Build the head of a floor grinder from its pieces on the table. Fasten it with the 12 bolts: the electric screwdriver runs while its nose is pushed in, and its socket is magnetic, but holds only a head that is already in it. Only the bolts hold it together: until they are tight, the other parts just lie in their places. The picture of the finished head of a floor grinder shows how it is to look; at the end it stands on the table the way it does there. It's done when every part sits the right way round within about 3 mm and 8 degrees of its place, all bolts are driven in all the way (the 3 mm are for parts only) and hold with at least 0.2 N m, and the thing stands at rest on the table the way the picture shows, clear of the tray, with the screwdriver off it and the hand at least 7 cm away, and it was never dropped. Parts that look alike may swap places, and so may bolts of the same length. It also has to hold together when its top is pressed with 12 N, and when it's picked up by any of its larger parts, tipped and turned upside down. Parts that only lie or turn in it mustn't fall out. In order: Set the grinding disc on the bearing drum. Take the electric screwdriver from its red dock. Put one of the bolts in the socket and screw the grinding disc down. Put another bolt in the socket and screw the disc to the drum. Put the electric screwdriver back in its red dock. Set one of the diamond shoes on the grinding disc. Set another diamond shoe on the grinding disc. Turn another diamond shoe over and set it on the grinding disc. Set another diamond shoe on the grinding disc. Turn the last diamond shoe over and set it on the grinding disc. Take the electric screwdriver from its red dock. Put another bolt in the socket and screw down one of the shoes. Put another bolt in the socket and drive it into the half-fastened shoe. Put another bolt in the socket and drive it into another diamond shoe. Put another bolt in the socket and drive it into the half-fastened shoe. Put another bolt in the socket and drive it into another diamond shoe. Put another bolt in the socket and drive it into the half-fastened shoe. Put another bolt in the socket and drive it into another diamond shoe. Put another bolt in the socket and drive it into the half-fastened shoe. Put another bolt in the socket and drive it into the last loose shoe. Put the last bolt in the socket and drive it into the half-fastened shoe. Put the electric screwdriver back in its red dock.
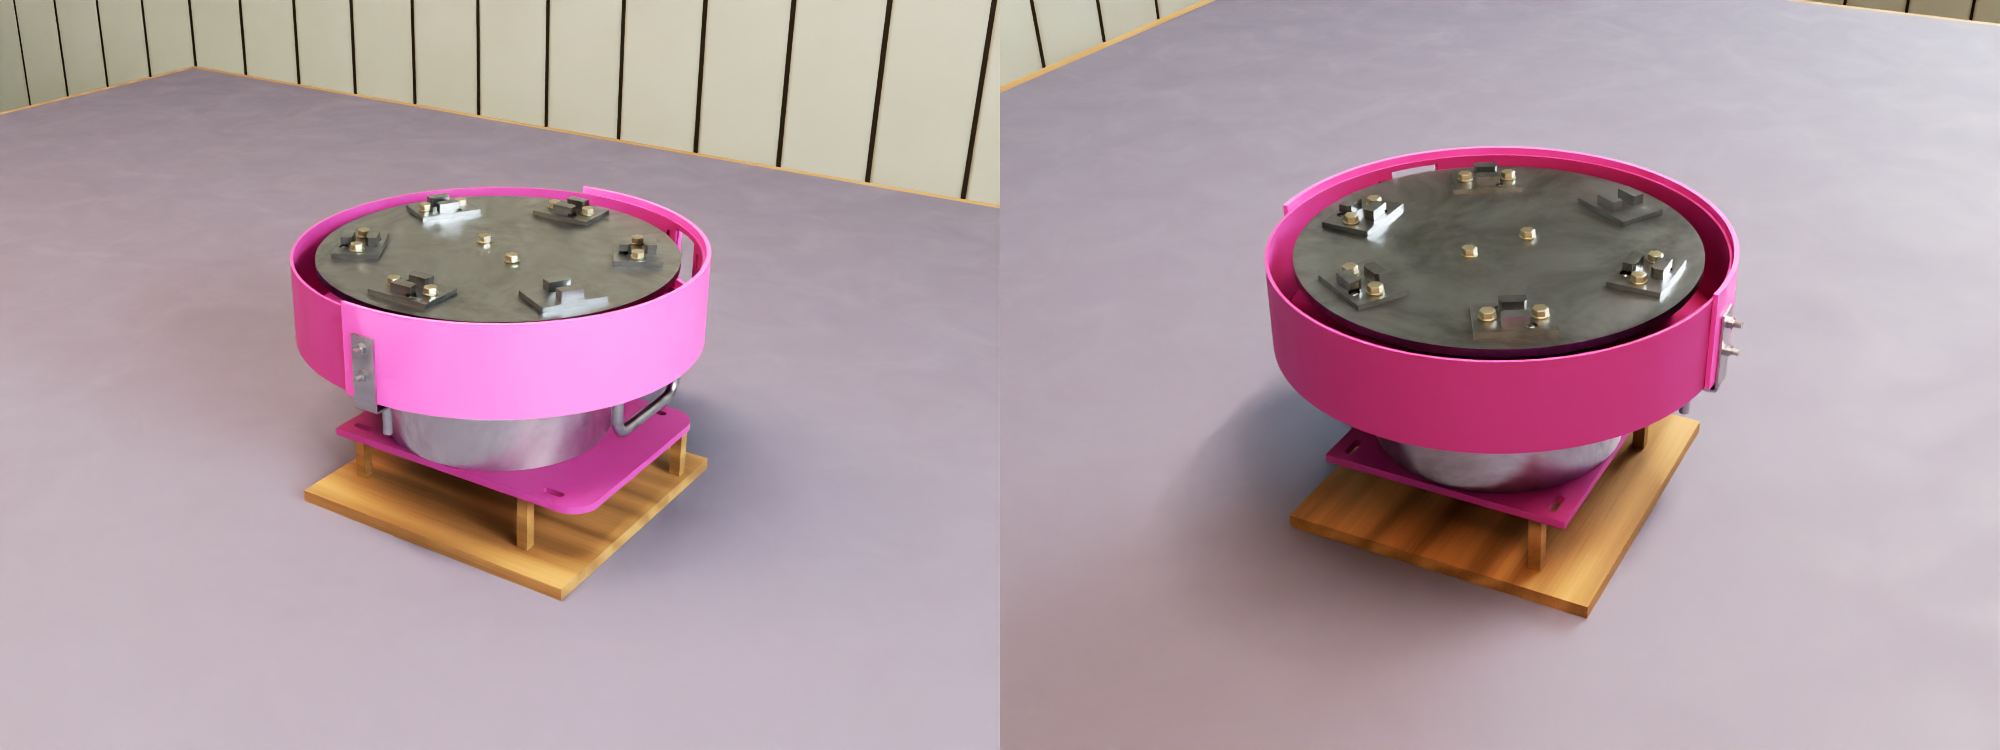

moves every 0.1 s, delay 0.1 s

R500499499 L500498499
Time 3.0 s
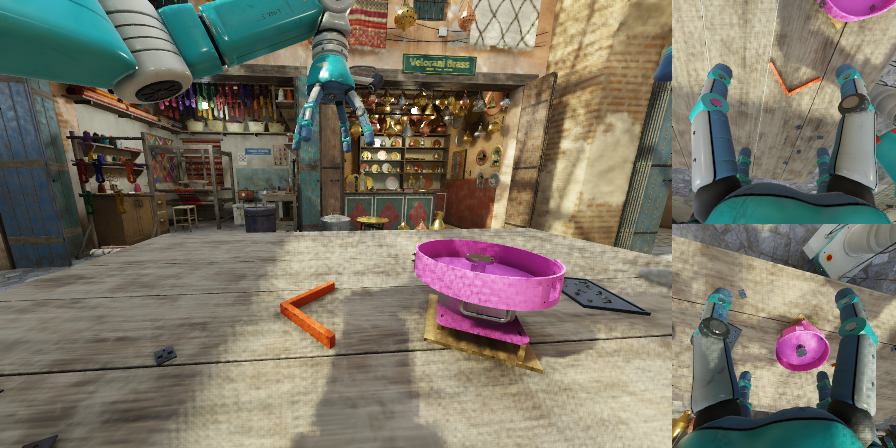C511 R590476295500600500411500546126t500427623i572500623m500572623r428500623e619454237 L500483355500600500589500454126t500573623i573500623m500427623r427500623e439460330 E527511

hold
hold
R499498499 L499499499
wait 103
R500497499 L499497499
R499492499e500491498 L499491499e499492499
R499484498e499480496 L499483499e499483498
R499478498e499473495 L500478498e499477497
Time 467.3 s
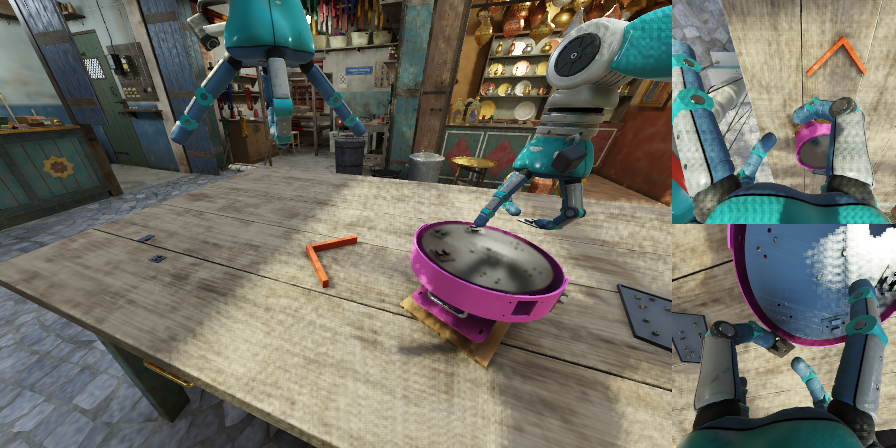C529 R578542329496600494483505598029t500478611i583500618m500521610r419500619e590484260 L487510317499600500468500595029t500521611i596500609m500479611r404500609e427415308 E526528

hold
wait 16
Rt500500501
hold
hold
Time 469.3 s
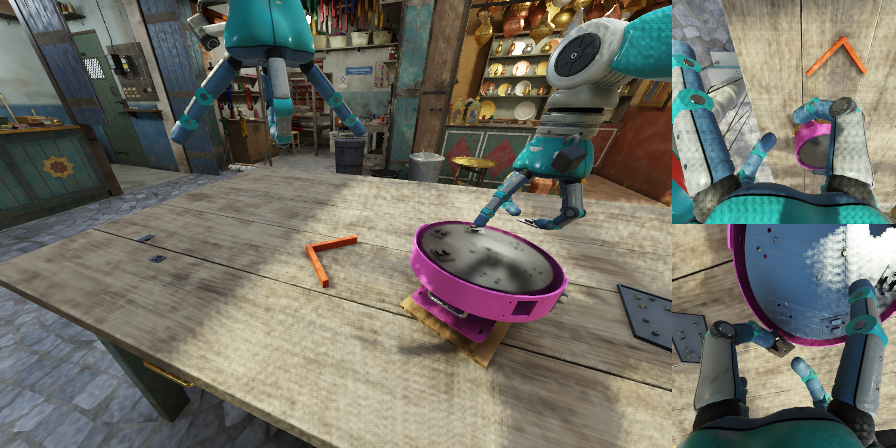C529 R578542329496600494483505598029t500478611i583500618m500521610r419500619e590484260 L487510317499600500468500595029t500521611i596500609m500479611r404500609e427415308 E526528

hold
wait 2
Rt500501499
hold
hold
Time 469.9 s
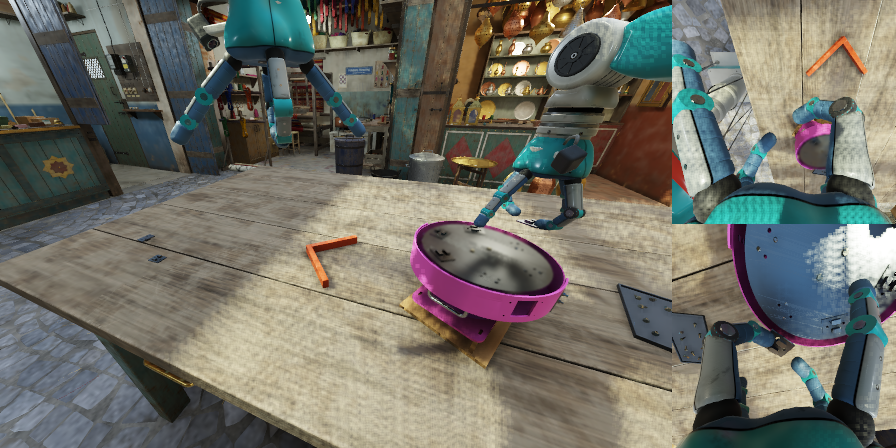C529 R578542329496600494483505598029t500478612i583500618m500521610r419500619e590484260 L487510317499600500468500595029t500521611i596500609m500479611r404500609e427415308 E526528

hold
hold
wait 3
Rt500499500
hold
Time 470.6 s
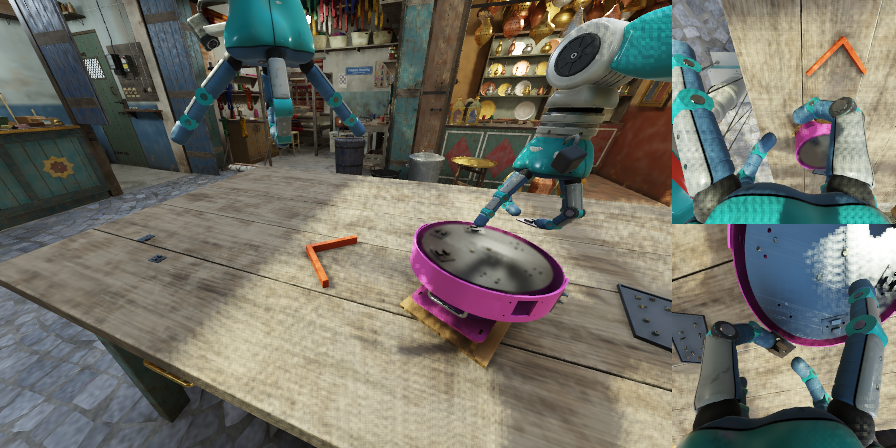C529 R578542329496600494483505598029t500479611i583500618m500521610r419500619e590484260 L487510317499600500468500595029t500521611i596500609m500479611r404500609e427415308 E526528

hold
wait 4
Rt500501500
hold
hold
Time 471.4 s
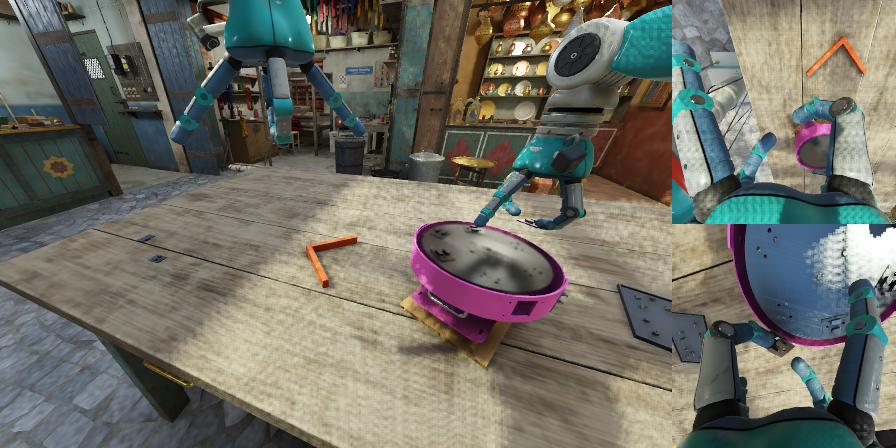C529 R578542329496600494483505598030t500478611i583500618m500521610r419500619e590484260 L487510317499600500468500595029t500521611i596500609m500479611r404500609e427415308 E526528

hold
hold
R498499498
R496500497501501499500
R494501495503502498500
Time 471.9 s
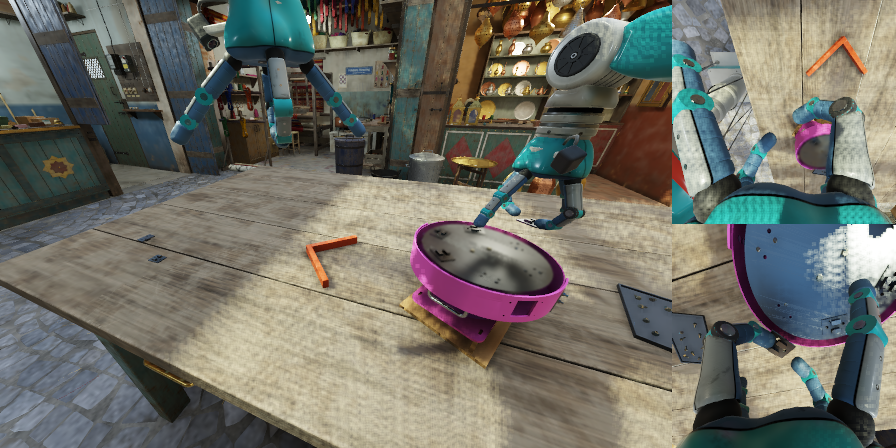C529 R578542329496600494483505598029t500478611i583500618m500521610r419500619e590484260 L487510317499600500468500595029t500521611i596500609m500479611r404500609e427415308 E526528

R492502492504502498500
R491504490505502498500e517504491
R491505491504502499500
R492504493503501499500
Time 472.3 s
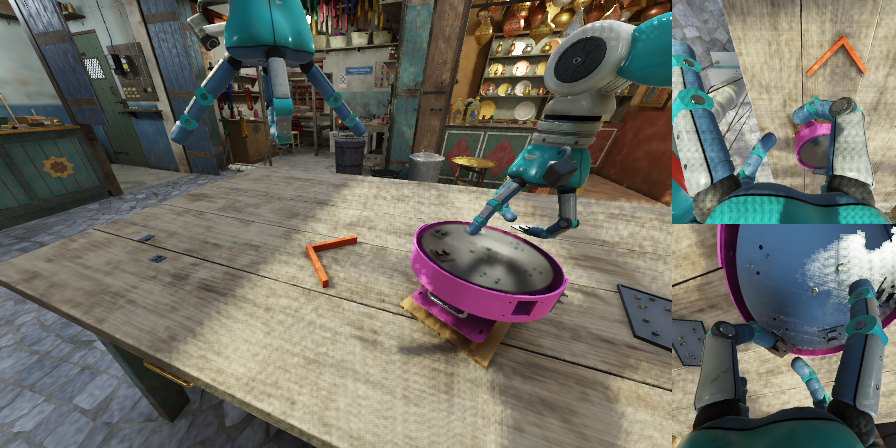C529 R575544326499600500486500599029t500478611i583500618m500521610r419500619e596486257 L487510317499600500468500595029t500521611i596500609m500479611r404500609e427415308 E526528

R495504496t500499499
R497503498501500500500
R499501499t500499500
R500500499
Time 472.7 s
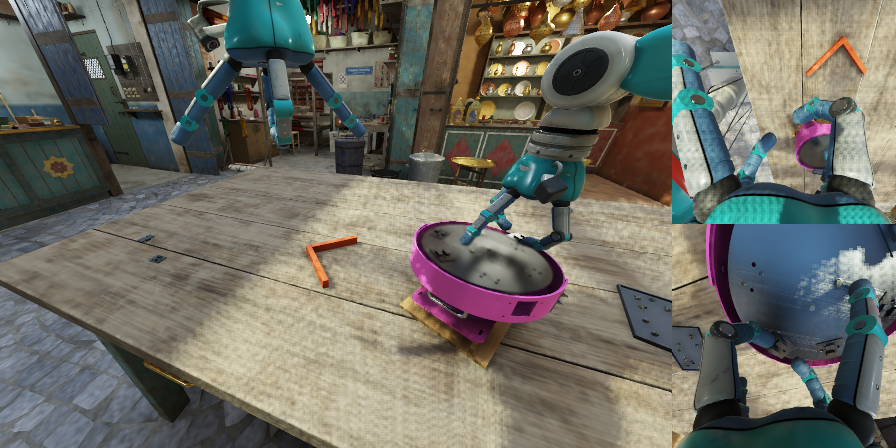C529 R572547325500600503487497599030t500478610i583500618m500521610r419500619e598488255 L487510317499600500468500595029t500521611i596500609m500479611r404500609e427416308 E526528

hold
Rt500501500
hold
hold
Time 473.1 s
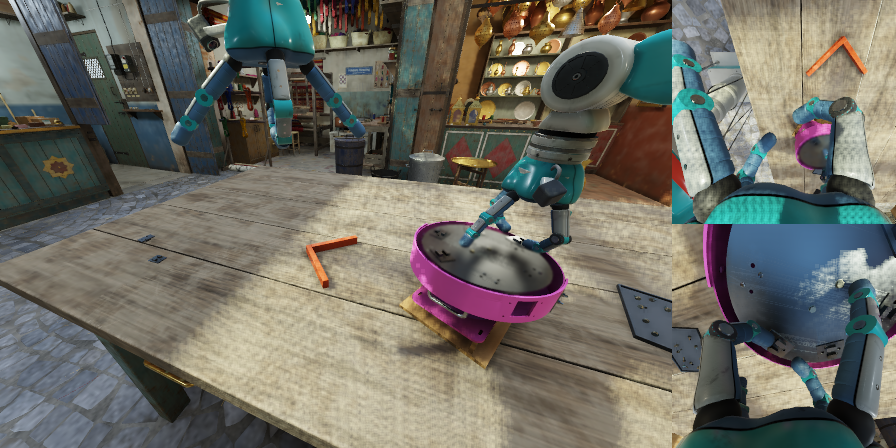C529 R572547325500600503487497599030t500478611i583500618m500521610r419500619e598488255 L487510317499600500468500595029t500521611i596500609m500479611r404500609e427416308 E526528

hold
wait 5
R500499499
R500500499
R500501499
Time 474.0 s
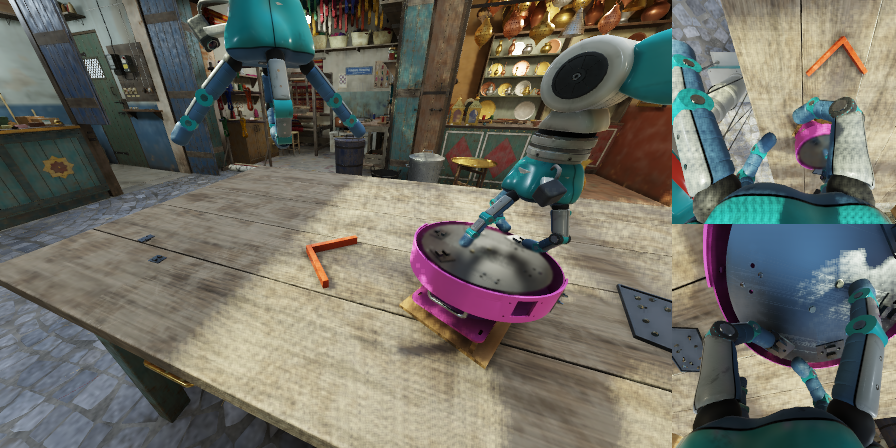C529 R572547325500600503487497599029t500478611i583500618m500521610r419500619e598488255 L487510317499600500468500595029t500521611i596500609m500479611r404500609e427416308 E526528

R499501499
R499501499
R499501499
R499501499
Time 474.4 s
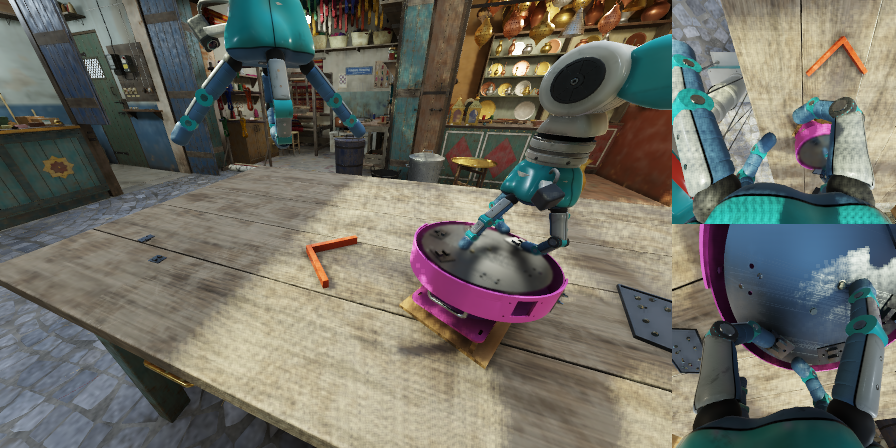C529 R572548325500600503487497599029t500478611i583500618m500521610r419500619e598489255 L487510317499600500468500595029t500521611i596500609m500479611r404500609e427416308 E526528

R499501499
Ri499500501
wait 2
Ri498500501
hold
